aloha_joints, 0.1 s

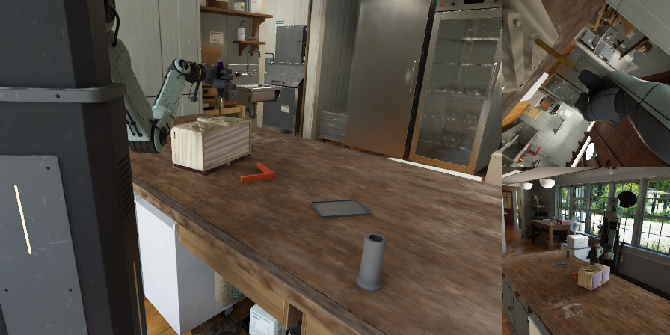R joints 9 34 92 -48 -55 -53, 774 -302 316, 9 -99 -8, 99 10 -6, 0, tips 44 76 123, 27 50 77, 7 48 77, -13 45 71. Torso joints 548. Base. Camera -622 -312 425, 95 -3 -32, -3 -100 2
[0.160, 0.600, 1.605, -0.845, -0.966, -0.918, 0.00, 0.044, 0.076, 0.123, 0.027, 0.050, 0.077, 0.007, 0.048, 0.077, -0.013, 0.045, 0.071, 0.548, 0.000, 0.000, 0.000]

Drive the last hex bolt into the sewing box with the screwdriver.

[0.158, 0.596, 1.598, -0.863, -0.955, -0.912, 0.00, 0.043, 0.078, 0.122, 0.028, 0.057, 0.071, 0.008, 0.051, 0.074, -0.013, 0.046, 0.068, 0.548, 0.000, 0.000, 0.000]
